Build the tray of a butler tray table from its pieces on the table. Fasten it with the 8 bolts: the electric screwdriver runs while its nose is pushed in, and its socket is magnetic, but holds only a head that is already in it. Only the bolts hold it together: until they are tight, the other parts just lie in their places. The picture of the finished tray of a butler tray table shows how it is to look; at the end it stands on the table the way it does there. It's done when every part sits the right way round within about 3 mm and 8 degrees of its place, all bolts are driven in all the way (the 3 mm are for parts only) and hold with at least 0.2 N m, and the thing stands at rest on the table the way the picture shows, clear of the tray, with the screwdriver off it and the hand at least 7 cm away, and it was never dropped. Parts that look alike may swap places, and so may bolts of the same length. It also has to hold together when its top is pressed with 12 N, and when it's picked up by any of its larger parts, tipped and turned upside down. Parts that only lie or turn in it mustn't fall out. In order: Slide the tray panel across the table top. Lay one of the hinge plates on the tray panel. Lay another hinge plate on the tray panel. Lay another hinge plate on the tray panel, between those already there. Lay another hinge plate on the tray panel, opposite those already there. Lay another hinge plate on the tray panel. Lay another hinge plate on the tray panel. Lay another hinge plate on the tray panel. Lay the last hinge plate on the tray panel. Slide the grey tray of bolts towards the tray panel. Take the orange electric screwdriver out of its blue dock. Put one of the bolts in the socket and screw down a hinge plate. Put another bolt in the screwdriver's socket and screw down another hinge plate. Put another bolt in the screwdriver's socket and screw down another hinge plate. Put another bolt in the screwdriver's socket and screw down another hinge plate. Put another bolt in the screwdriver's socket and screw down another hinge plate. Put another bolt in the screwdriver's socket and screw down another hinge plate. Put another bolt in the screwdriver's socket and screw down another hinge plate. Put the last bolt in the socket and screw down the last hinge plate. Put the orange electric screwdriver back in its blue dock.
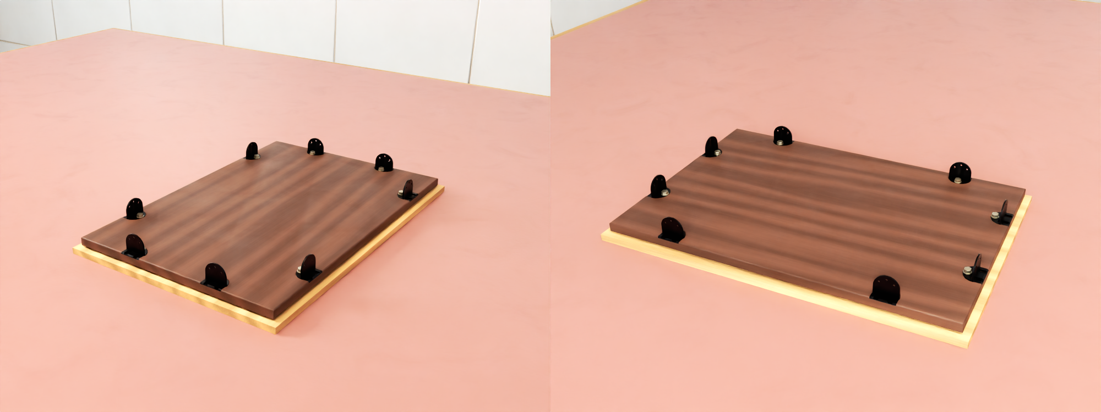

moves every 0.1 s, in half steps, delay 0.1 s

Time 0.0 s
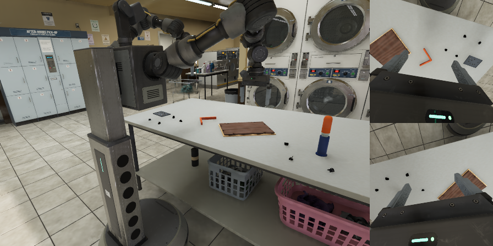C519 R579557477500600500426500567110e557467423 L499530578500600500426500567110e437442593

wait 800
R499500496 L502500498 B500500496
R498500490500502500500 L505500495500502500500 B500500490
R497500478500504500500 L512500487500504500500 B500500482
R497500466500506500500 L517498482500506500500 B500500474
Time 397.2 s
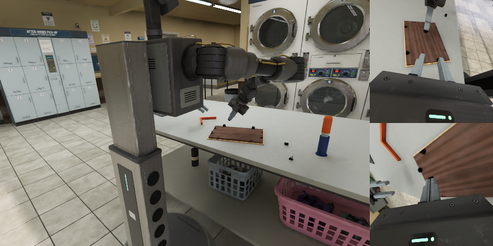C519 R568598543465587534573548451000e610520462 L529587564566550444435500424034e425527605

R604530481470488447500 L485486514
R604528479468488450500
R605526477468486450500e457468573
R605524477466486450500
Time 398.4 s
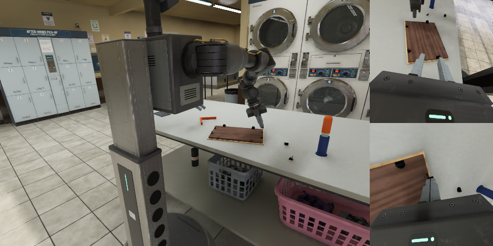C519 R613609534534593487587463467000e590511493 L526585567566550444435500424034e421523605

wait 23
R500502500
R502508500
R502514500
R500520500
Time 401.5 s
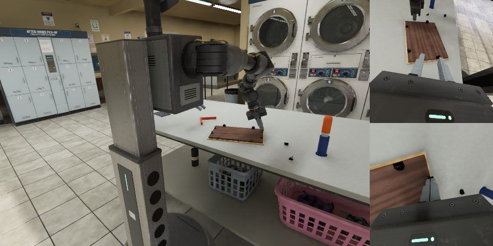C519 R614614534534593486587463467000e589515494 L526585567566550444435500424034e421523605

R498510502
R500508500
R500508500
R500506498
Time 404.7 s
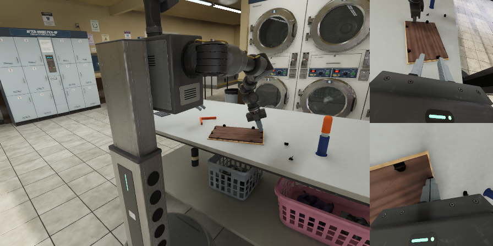C519 R613616535531594488588466466000e589517493 L526585567566550444435500424034e421523605

R503504497511500530500
R503504497511500530500
R504504499510500526500
R502504500509500521500
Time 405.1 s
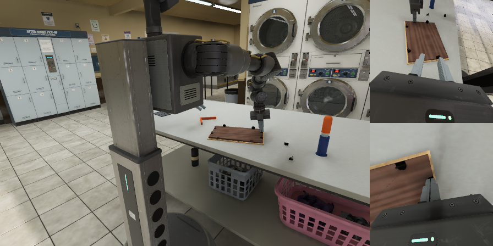C519 R613617535512599495593487464000e595516487 L526585566566550444435500424034e421523605

R502504498507500515500
R502502498504500509500
R502502498
hold
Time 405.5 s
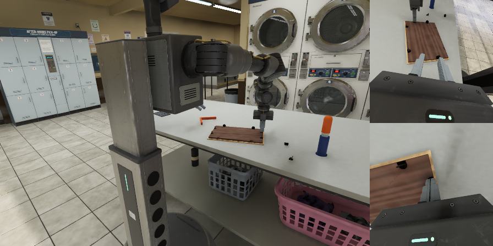C519 R614617534500600500593500464000e598517483 L526585566566550444435500424034e421523605

hold
hold
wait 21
R500502498500500500514
hold
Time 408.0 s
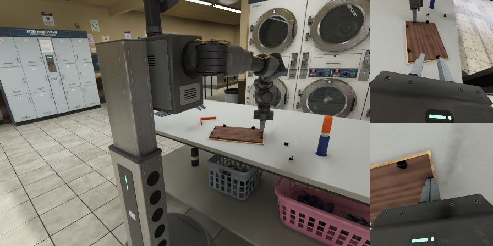C519 R614617534500600500593500464000e598517483 L526585566566550444435500424034e421523605

hold
hold
R500498500
R500492500
R500486500
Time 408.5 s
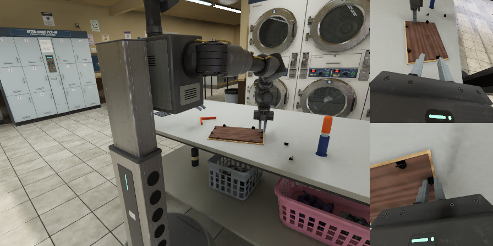C519 R614617534500600500593500464014e598517482 L526585566566550444435500424034e421523605

R500476500
R500468500
R500462502
R502464502
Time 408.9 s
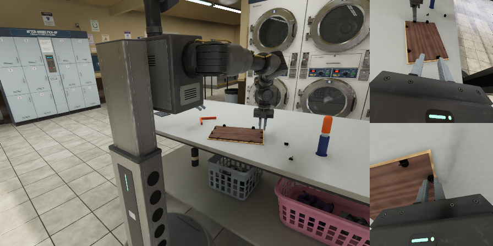C519 R613613534500600500593500464014e600514482 L526585566566550444435500424034e421523605

R500474500
R500484500
R498492500
hold
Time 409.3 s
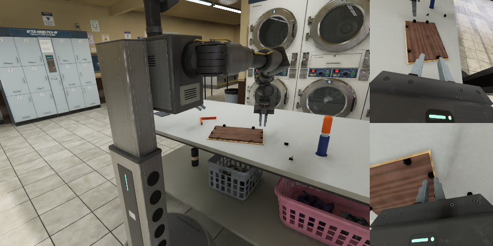C519 R614607534500600501593500464014e601510481 L526585566566550444435500424034e421523605

hold
R500500500
hold
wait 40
R500500498498500500520
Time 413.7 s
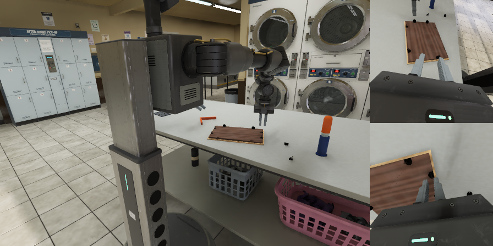C519 R614607535500600500593500464014e600510481 L526585566566550444435500424034e421523605

R504500491
R510500479498502500500
R520502461497506503500
R528506443495508503500
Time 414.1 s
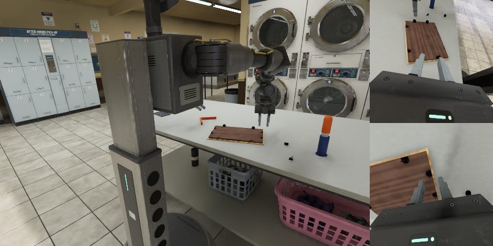C519 R615607532499600499593500463034e601510480 L526585567566550444435500424034e421523605

R537508424493510504500
R539508409493512504500
R542506403491514506500
R544506404491514506500
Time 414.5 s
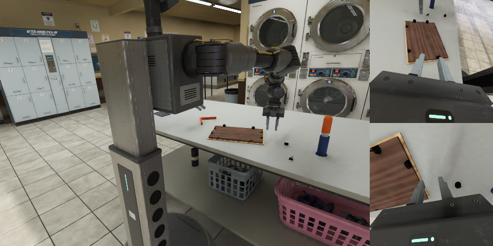C519 R622609516496600494590501456034e607510471 L526585567566550444435500424034e421523605

R542508413493514504500
R536510422493512504500
R528508441494508501500
R519506457496504501500
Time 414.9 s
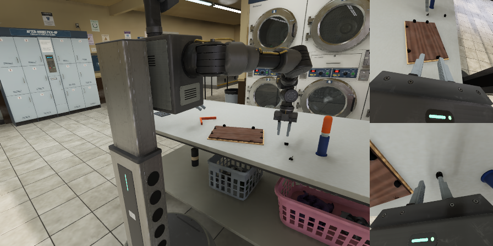C519 R630610499492599490586501448034e612511459 L526585566566550444435500424034e421523605

R509502477498502500500
hold
hold
hold
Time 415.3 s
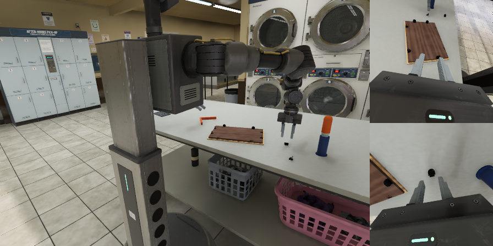C519 R632611495492599489585501447034e613511456 L526585566566550444435500424034e421523605

hold
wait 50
R500504498
R501510496
R499520494
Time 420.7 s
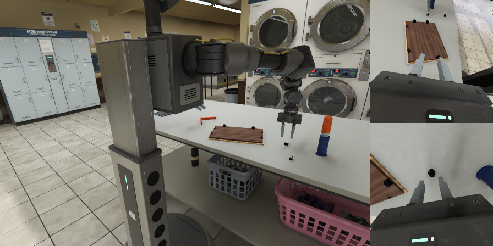C519 R632611495492599489585501447034e613511456 L526585566566550444435500424034e421523605

R498528492
R496534493
R499534494
R499528496
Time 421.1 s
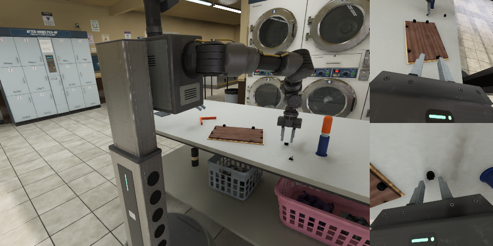C519 R632617494492599488585501447034e613515456 L526585566566550444435500424034e421523605

R500518498
hold
hold
R500500500500500500466
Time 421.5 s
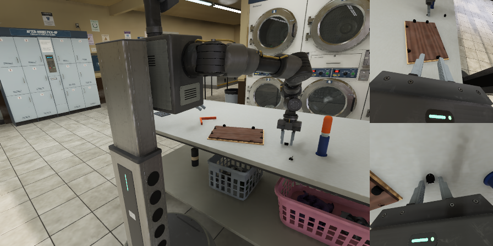C519 R632620493492599488585501447034e612517457 L526585566566550444435500424034e421523605

hold
hold
hold
hold
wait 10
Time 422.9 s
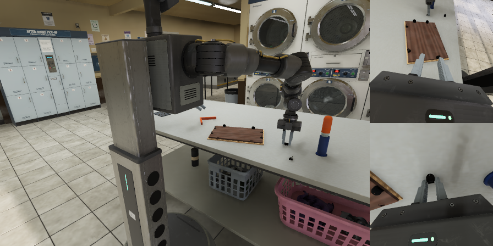C519 R632620493492599488585501447020e612517457 L526585566566550444435500424034e421523605

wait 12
L500500500498500500480
R500492498 L502500498497498503500
R500482498 L503500497493494508500
R495468503500498502500 L507502494485488518500
R486460509503494503500e508466490 L512504491477480526500
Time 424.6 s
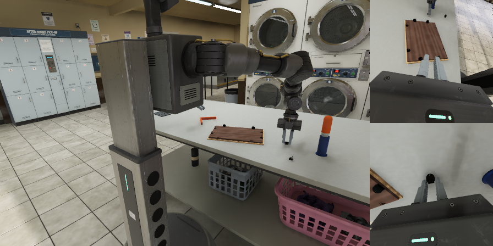C519 R631618493492599488585501447020e612516456 L527585566566550444437495422014e421524605

R468458521510486508500 L516504488472474533500e518506498
R448462532515478513500 L515504484467470538500
R429468549523470520500 L517500484465466538500
R410484557529462522500 L514512480464464541500
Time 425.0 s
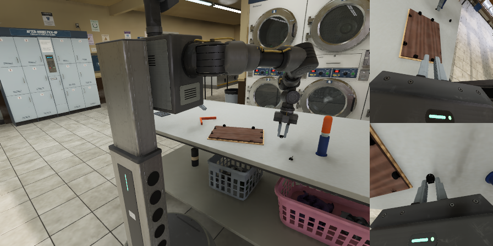C519 R624610498487599495590510458020e614509453 L530586564563554445457465417014e425525604

R405486562533460521500 L517506486465464538500
R401488563537460520500 L519508484465464538500
R401488563539460520500 L519508484466464540500
R403488560541458518500 L517506484466462540500
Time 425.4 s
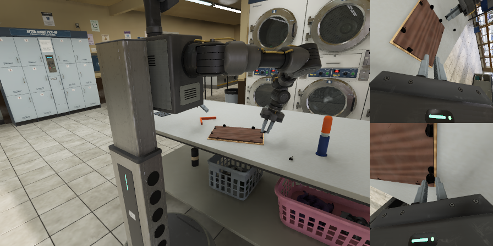C519 R605607511472595512595529489020e615509450 L533588560562558447491438422014e429527604

R401486563542460515500 L519502485465462538500e528500498
R401484561544462515500 L517502486467462538500
R399482563548464512500 L517502486471464535500
R405482560547464510500 L515504486474468530500
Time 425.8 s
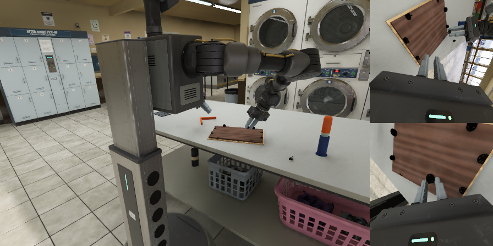C519 R585604523457586529590537525020e615514448 L537588557559562449529424441014e435528603

R405482562549466508500 L512504487480476523500
R403482562551468507500 L507502492487484515500
R402482565552470505500 L503500495493490508500
R408478565552472503500 L502500500497496503500
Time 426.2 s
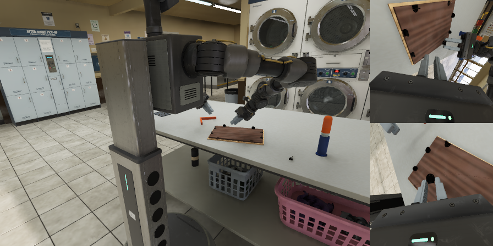C519 R566601535445571543579527556020e614521449 L539589555558564450548423457014e439530602

R413480560549476501500
R425484551545480500500
R443490537535486500500
R464494524522492499500
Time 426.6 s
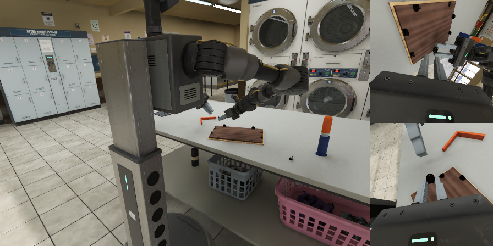C519 R549597547436555554568506573020e610530454 L539589555558564450549423458014e439530602

R480496513512496499500
hold
hold
hold
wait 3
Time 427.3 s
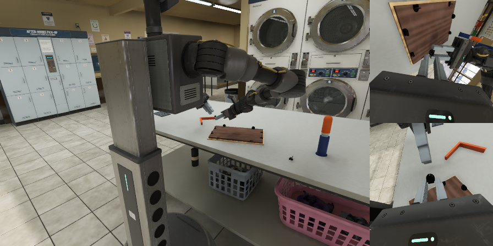C519 R546596549435551557566500575020e609533455 L539589555558564450549423458014e439530602

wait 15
L500500498
L503504493
L510510488
L517518484500500498500
L521522483
L518522482
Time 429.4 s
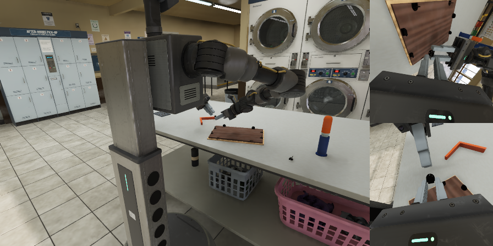C519 R546596549435551557566500575020e609533455 L541591553558564450548423458014e441531601

L515516486
L510510490
L505506495
L502502500
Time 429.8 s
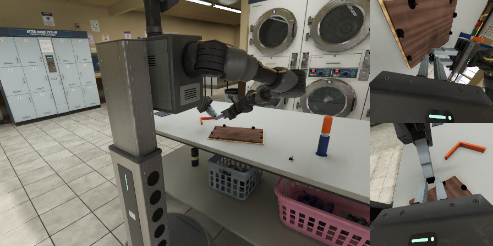C519 R546596549435551557566500575020e609533455 L544594550558564449548423458014e444534600

hold
L500500500500500500486
hold
hold
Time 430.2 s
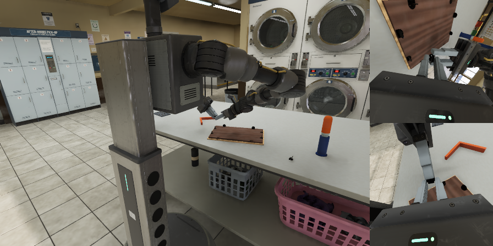C519 R546596549435551557566500575020e609533455 L544595550558564449548423458011e445535599

hold
hold
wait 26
R500498500500500502514
hold
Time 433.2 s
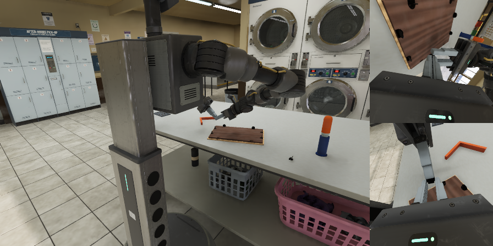C519 R546597549435551556566500575020e609533455 L544595550558563449548423458000e445535599

L500500500
R500500498
L500498500
R503498495 L497496503
R510494490 L493492506500502500500
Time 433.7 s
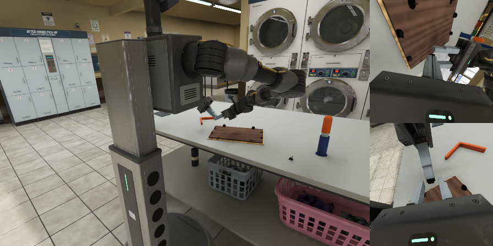C519 R546596549435550556566501575034e609533455 L544595550558564449548423458000e445535599

R520488481498502500500 L488492503506508501500
R531482473495504503480 L487494495515514501500
R540482460482512510500e520474459 L490502482524526505500
R546486449469522519500 L495510468532538507500
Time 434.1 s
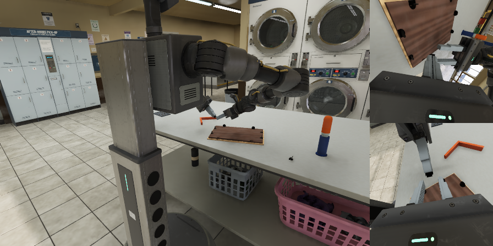C519 R549594546435551557567503574034e611531451 L542594551556566449546425453000e445532600

R551498442453536529500 L503520456539550508500
R552508439441546538500 L506530445539558510500
R552512437431554542500 L509534441536562513500
R552514437431556542500e509486449 L507532441532564513500e628454439
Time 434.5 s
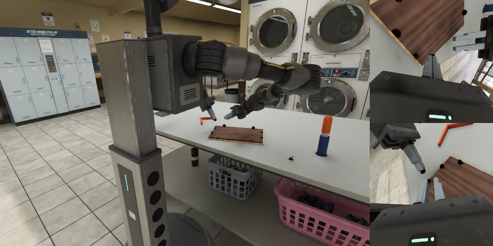C519 R560594533438557555579541546014e614527437 L542598541532582453525445421000e468522595

R549514436431560542500 L505532441527566512500
R547514434431562542500 L506530443521568514500
R549514434431566542500 L505528448516564515500
R553514435433566539500 L505524456511556514500
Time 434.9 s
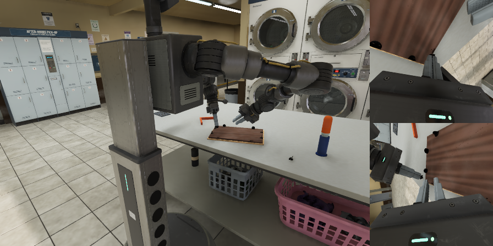C519 R569596522442563551571570493014e615525429 L544604531508591459494459409000e486517583

R553512435435570539500 L503518469506542511500
R552510437436572537500 L502510481504528507500
R548512440440572536500e499484457 L498504492503514503500
R547514443440572536500
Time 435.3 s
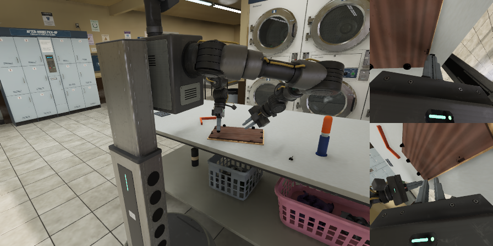C519 R580599509448571548532568434014e615523418 L545608524488593465468463413000e501514568

R549516442442576535500
R551516442444576533500 L500500500
R552516437443578531500
R551514435445580531500
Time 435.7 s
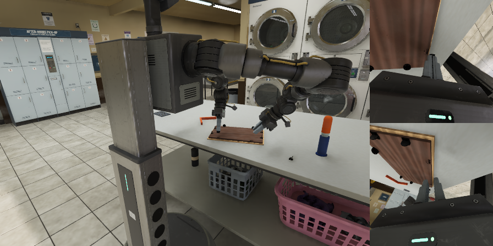C519 R590602497453577544476536410014e615521410 L544608524487593466467463413000e502514567

R551514433447584528500
R549512436451584527500
R549512436451586527500 L500500500
R550512438453586527500
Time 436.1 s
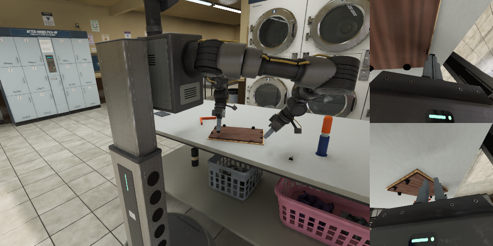C519 R600604484461583539425496434014e613520402 L544608523487593466467463413000e502514567

R550514438456586524500e494488473
R551516435456588522500
R551516433458590522500
R553514433459592519500
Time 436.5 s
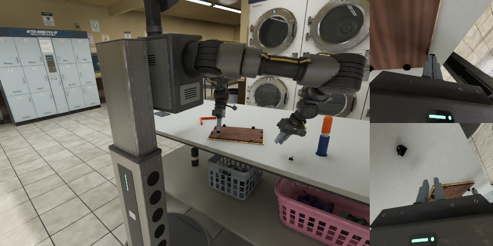C519 R611607471468588534406468493014e612518396 L544608523487593466467463413000e502514567

R548512438465586516500
R540508448472574514500
R529506463480556511500
R517504474485536507500
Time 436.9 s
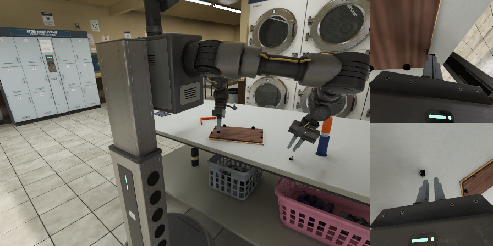C519 R620610458475592529425463555014e610517391 L544608523487593466467463413000e502514567

R509502486492520502500
hold
R500500500
R500500500500500500500
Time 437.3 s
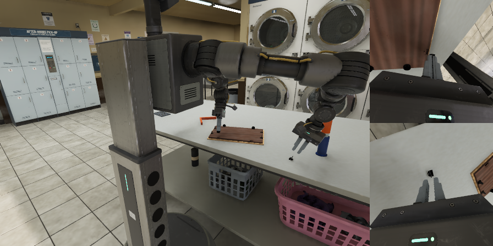C519 R623610455477594527437465569014e609517390 L544608523487593466467463413000e502514567

hold
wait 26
L500502500
L498506500498498500500
L498512500
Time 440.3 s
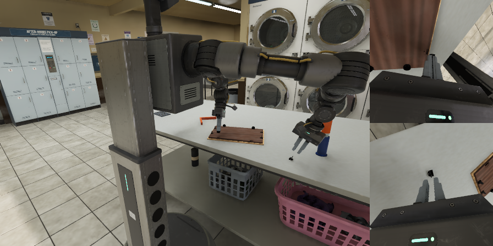C519 R623610455477594527437465569014e609517390 L544608523487593466467463413000e502514567

L498520502
L500524502
L500522502
L500518500
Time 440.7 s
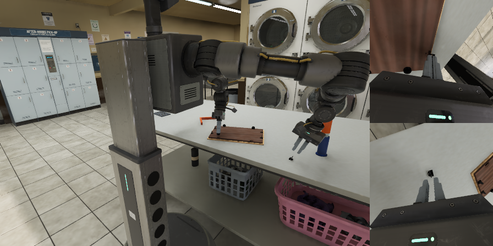C519 R623610455477594527437465569014e609517390 L544613524487593465468462413000e502517566

L500516500
L500514500
L500510500
L498508502
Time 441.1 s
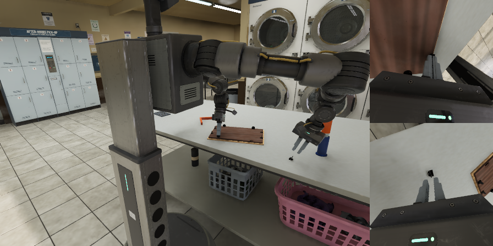C519 R623610455477594527437465569014e610517390 L544616524487593465468462413000e502519565

L500506502
L500506502
L500506502500500500500
hold
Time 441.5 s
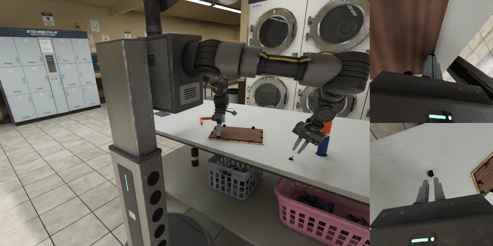C519 R623610454477594527437465569014e610517390 L544616524487593465467462413000e502520565

hold
R500500502
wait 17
L500504502
L500502502
L500502502504500499500
L500502502509500496500
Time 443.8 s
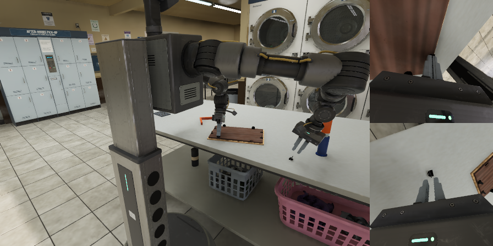C519 R623610455477594527437465569014e610517390 L544616524487593464468462413000e502520565

L500504502517500492500
L500504502525500490500
L500504502528500490500
L500504500530500489500
